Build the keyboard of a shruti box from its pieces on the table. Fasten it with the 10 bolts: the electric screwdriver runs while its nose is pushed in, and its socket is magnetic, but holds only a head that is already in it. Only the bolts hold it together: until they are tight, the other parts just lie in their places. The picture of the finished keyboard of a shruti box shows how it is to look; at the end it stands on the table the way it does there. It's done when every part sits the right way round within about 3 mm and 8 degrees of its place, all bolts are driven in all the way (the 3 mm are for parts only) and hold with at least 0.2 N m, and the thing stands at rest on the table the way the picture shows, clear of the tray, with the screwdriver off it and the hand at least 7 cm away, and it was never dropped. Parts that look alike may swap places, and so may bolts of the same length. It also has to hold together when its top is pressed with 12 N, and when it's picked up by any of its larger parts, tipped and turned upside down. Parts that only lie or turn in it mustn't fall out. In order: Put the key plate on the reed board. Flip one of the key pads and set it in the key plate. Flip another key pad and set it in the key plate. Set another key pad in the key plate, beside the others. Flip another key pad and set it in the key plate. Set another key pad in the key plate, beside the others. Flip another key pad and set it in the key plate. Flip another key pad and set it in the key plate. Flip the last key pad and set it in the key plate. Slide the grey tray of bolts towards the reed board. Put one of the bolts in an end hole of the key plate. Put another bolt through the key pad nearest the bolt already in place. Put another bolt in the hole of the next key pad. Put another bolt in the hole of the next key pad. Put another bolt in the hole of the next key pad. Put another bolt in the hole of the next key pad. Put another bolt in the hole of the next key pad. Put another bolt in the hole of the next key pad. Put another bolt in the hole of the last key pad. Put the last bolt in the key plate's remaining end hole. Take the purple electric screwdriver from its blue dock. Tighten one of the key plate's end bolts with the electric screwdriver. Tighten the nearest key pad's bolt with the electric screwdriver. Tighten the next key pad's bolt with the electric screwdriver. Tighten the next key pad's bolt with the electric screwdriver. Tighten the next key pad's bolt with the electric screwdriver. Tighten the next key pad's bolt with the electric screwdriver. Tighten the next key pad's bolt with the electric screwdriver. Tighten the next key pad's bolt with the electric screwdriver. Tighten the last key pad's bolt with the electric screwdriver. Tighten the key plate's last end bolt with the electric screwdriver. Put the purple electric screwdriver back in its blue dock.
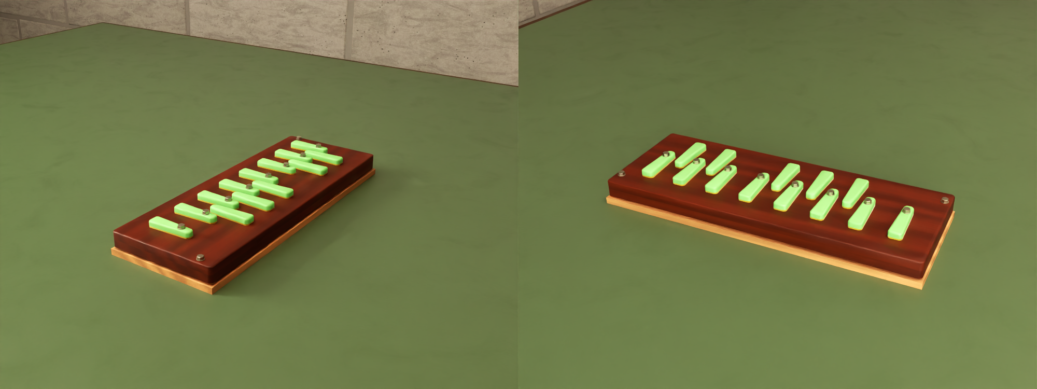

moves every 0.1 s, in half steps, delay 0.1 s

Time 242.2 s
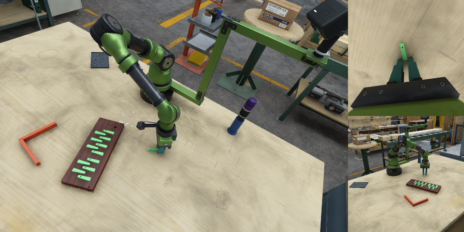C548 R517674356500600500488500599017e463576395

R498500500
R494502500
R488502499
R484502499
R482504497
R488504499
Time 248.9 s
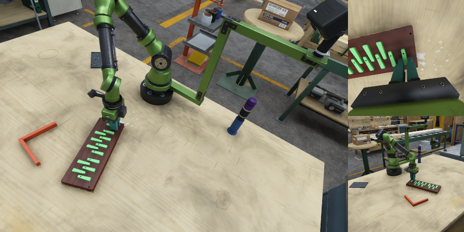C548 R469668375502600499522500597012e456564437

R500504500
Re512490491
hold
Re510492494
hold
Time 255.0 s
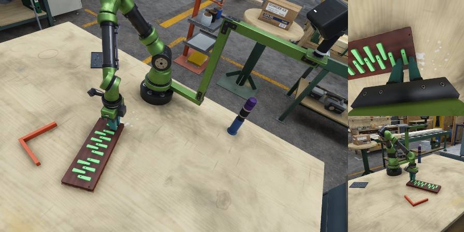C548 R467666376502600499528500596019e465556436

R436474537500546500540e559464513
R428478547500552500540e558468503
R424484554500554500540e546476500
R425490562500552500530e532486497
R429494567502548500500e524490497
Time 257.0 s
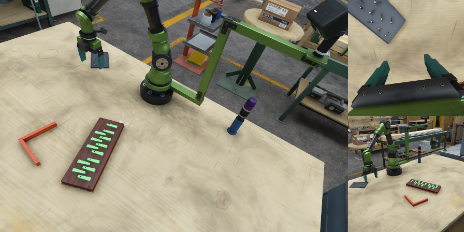C548 R429655464500600499586500449094e484547441

R518488589500562500500e484506503
R512488592500564498500
R498490586502562498500e456518504
R488490581502554500500e448524502
R485492563500540500500
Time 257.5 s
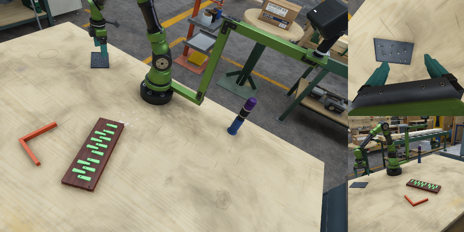C548 R431652488500600500542500409094e475551442

R488496543500528500500e462520500
R493498522502516500500
R496498508
hold
hold
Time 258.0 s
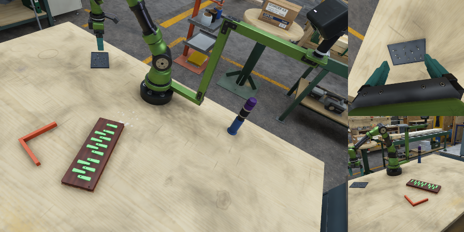C548 R429650496500600500525500403094e469554442

hold
R500500500
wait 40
R500500500500500500496
R500502500
R502504498
R503510486500500500496
R505518470500502500500
R506532450500502500496
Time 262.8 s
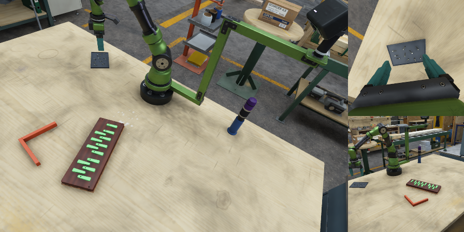C548 R430652494500600500525500403086e470553441

R507542436500502500500
R507544436500502500496
R508544446
R504538462500502500496
R503528480
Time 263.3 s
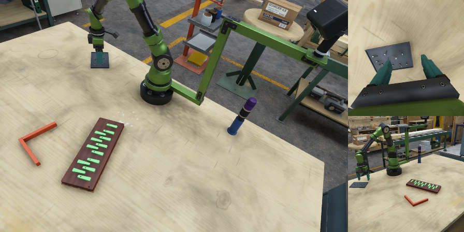C548 R431662480500600500523500403078e470553436

R502516492498500500496
hold
R498500500500500500496
hold
R500500500500500500496
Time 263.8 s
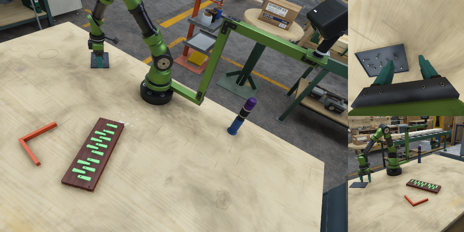C548 R431666477500600500522500403066e469554436

hold
R500500500500500500496
hold
R500500500500500500496
hold
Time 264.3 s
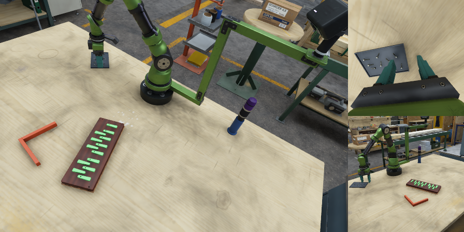C548 R431666477500600500522500403054e469554436

R500500500500500500496
hold
R500500500500500500496
hold
R500500500500500500496
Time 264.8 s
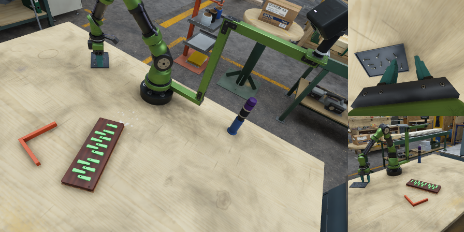C548 R431666477500600500522500403046e469554436

hold
R500500500500500500496
hold
R500500500500500500496
hold
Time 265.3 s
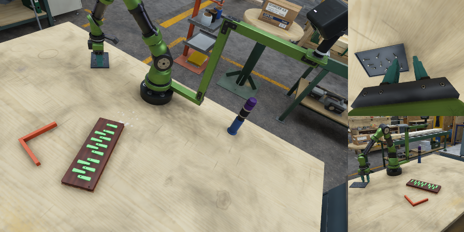C548 R431666477500600500522500403034e469554436

R500500500500500500496
hold
R500500500500500500496
hold
hold
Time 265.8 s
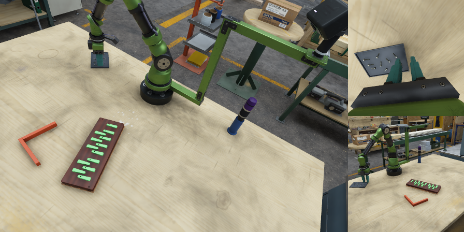C548 R431666477500600500522500403026e469554436

hold
hold
hold
R500500500500500500503
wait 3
R500500500500500500503
R500500500500500500496
hold
R500500500500500500496
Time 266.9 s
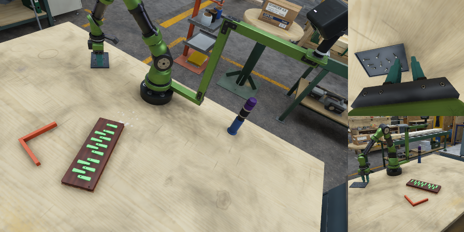C548 R431666477500600500522500403028e469554436

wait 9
R500500500500500500485
hold
R500502500
hold
hold
hold
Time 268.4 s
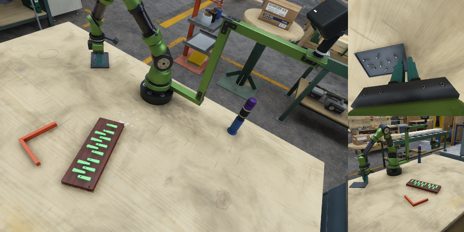C548 R431667477500600500522500403008e468554436

R500504500
R500510500
R502516500
R502520498
R500522498
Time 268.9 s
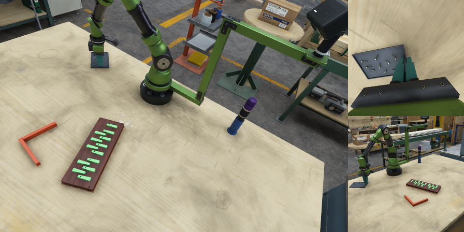C548 R432669477500600500522500403008e467555436

R500520500
R498514500
R498510500
R500508502
hold
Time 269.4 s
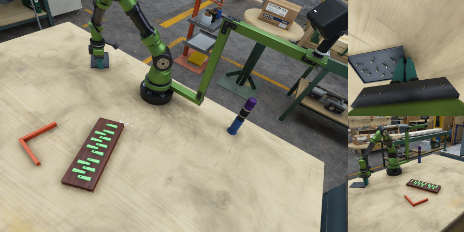C548 R431674477500600500522500403008e464557437

hold
R500502500500500500492
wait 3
R500502500500500500500
hold
hold
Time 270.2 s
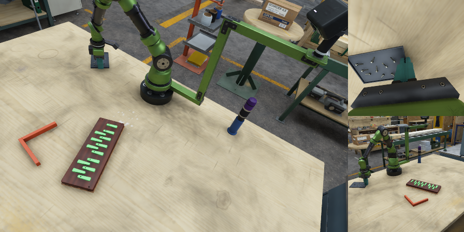C548 R431674477500600500523500403003e464557437

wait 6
R498502498
R498502494
R493502486
R489502478
R484502467
R480502461
R476500451
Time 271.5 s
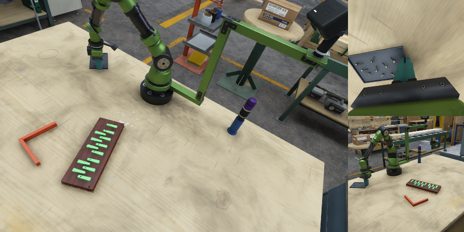C548 R430674474500600501521501402003e464558435

R475500445
R475502443e500506466
R477502443
R477504439
R479504439
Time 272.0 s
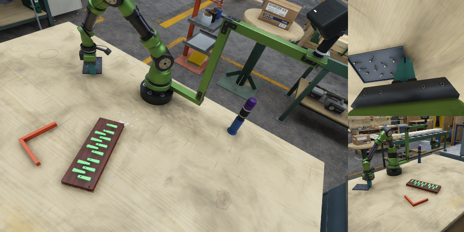C548 R424674461500600501521501402003e464559427

R481504437
R483504437
R485504435
R489504434
R491504434
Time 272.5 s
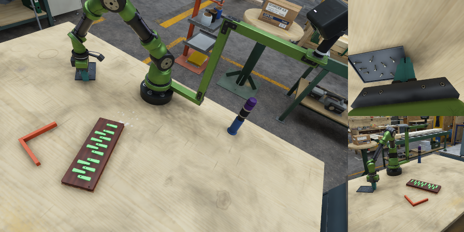C548 R419674445500600501522501402003e466560418

R491504434
R493504432
R497506432
R501506434
R503506434
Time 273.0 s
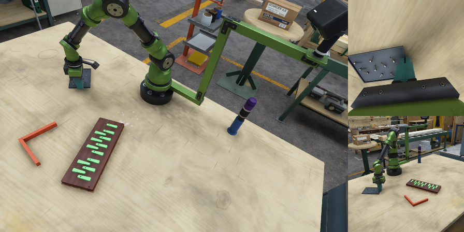C548 R417674432500600501522501402003e468560412

R503506434
R503506436
R503504444e511508473
R506504452
R504504464
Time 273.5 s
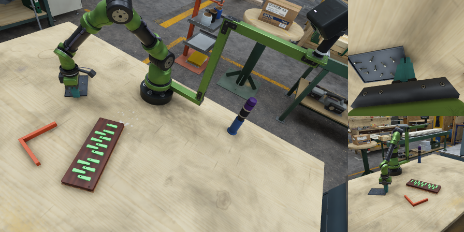C548 R418674417500600501522501402003e472562405

R505504470
R503504476
R503504482
hold
R501504486
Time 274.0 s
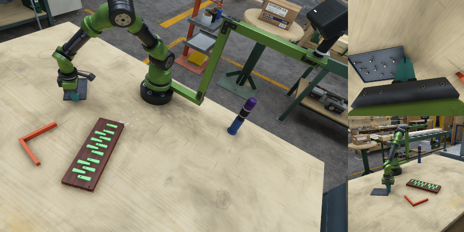C548 R418674413500600502522502403003e473562403

hold
hold
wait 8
R500504492
R500504494
R500502496
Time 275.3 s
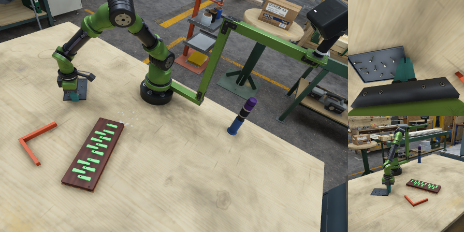C548 R418674412500600501522501403003e473562403

R500502498
hold
R500502500500500500514
R500502500500500500510
hold
hold
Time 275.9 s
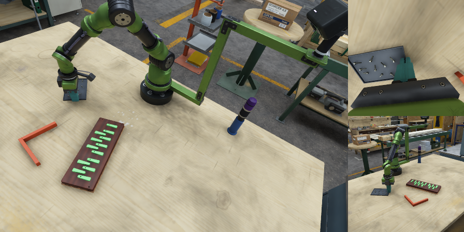C548 R418674412500600500522500403003e473562403

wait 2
R500502500
hold
R500498500
R500490500
R500476502500500500540
R501458512500500500540
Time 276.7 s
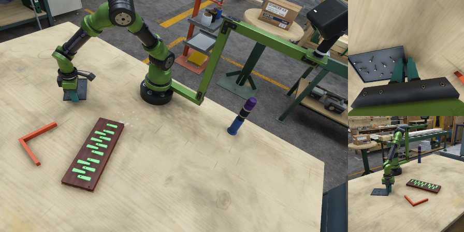C548 R418673412500600500522500403013e474562403

R501442524500500500540
R504434540500498500540
R504430554500500500540
R502442552500500500540
R500458538500500498538
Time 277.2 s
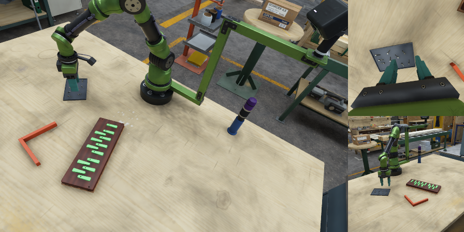C548 R419655422499600500522500403063e482552414

R499474522
R500488508
hold
hold
hold
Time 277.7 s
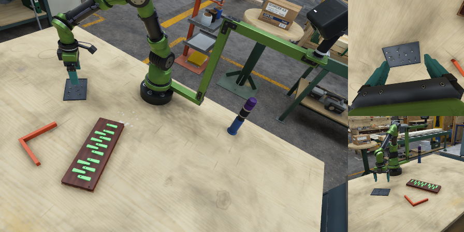C548 R419651426500600500522500403094e483551416

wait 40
R498500500500500500460
R498502500500500500460
R498504500500498500460
R494514498500492500500
R486526497500486500460
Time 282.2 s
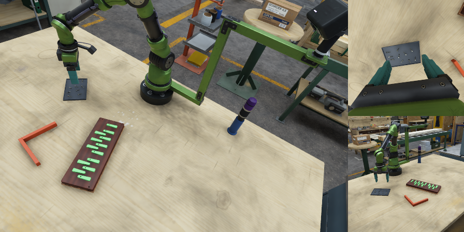C548 R418651426500600500524500403075e483551416

R478542495500476500460
R472556493500468502471
R472556491500470502500
R478544493500476500500
R486526497500484500500
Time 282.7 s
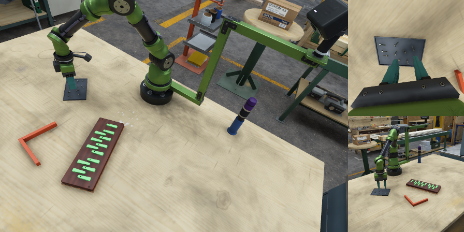C548 R411665424500600500548500412025e471559412

R494512498
hold
hold
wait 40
R500500500500498500485
hold
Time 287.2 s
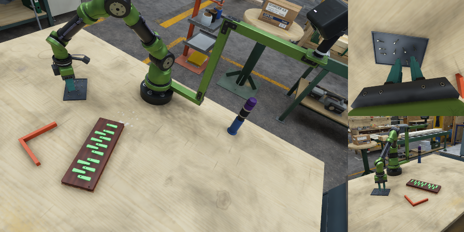C548 R411667424500600500551500414025e469560412

hold
R500502500
hold
R500506500500502500500
R500512500
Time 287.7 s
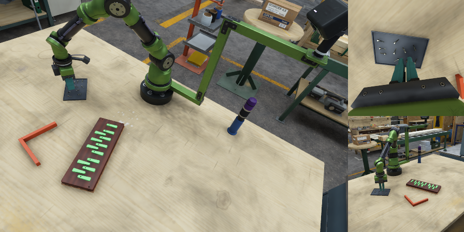C548 R411667424500600500551500414010e469560412

R500518500
R500522500
R500522498
R500518498
R500514500
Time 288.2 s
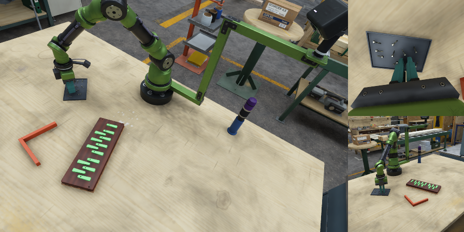C548 R411672424500600500551500414010e467562411

R500512500
hold
R500504500500500500490
hold
hold
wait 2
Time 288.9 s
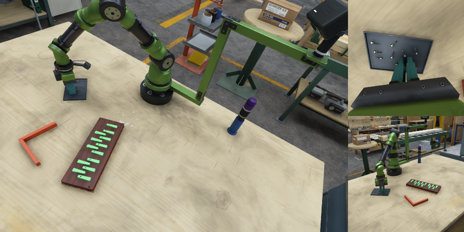C548 R411674424500600500551500414010e466563411

hold
hold
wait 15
R502500498
R504494494502496498500e508500490
R509484486504490496500
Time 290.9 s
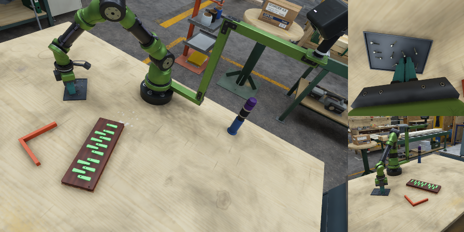C548 R411673423500600500551500414006e466563411

R521474467508478490500
R530466447511466483500
R539466432517456479500
R545470426521450479500
R546476422525446481500
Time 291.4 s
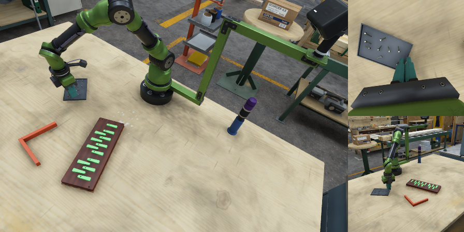C548 R418666410512598513574500433006e472561405

R544480420527446483500
R542486418529446485500
R542494418530444489500
R540498416532444493500e543536436
R536500414532444495500
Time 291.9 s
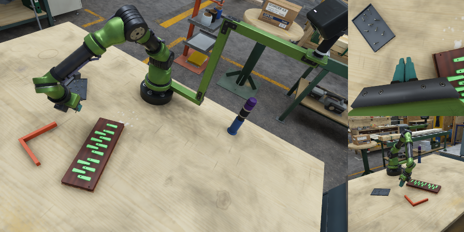C548 R430662388509588546598501480006e482566392

R536500414532444499500
R534498414532446503500
R532496414532446507500
R532494414530444509500
R532494410529444513500
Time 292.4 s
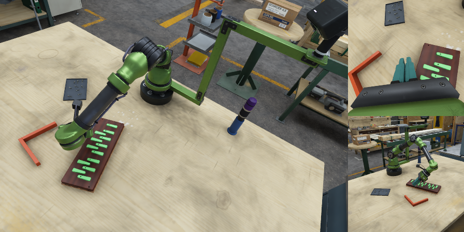C548 R441660361472567568592500538006e499581374

R532496408529444517500
R532496406527444519500
R532496406523444521500
R532494404521444525500
R530494403519444527500
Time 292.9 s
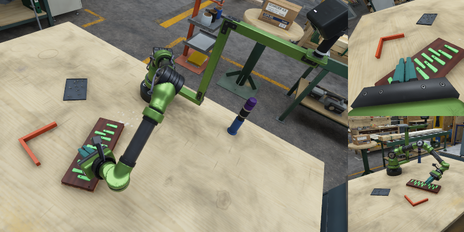C548 R450659335427541555560500580006e517596366

R530492403515446527500
R530492409511450526500
R527502429507460522500
R518512451505472516500
R509518474502486508500
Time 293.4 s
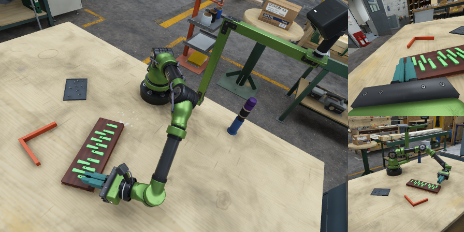C548 R457658315405519524525500597006e527606365

R502518490500494502500
R500512498
R500506502
hold
hold
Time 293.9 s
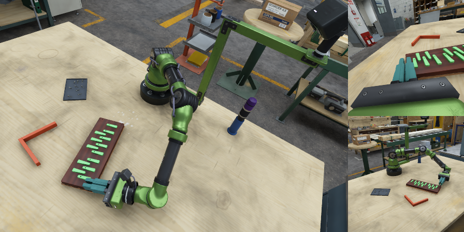C548 R458662313404517520520500598006e529610365

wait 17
R500502500
R500504500
R500506500
R502508500
R502508500
